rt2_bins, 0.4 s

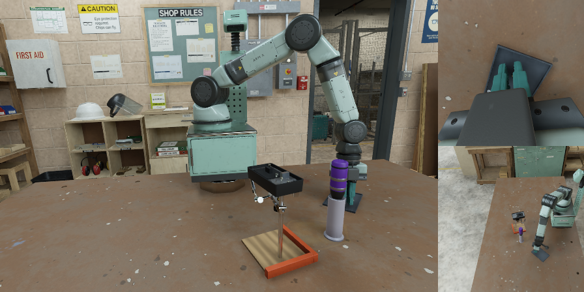R 261 379 24, 10 -3 -99, -22 -97 0, 12. Camera 917 -73 391, -97 7 -24, 8 100 -4

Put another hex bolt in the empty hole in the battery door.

0 128 128 137 128 128 128 222
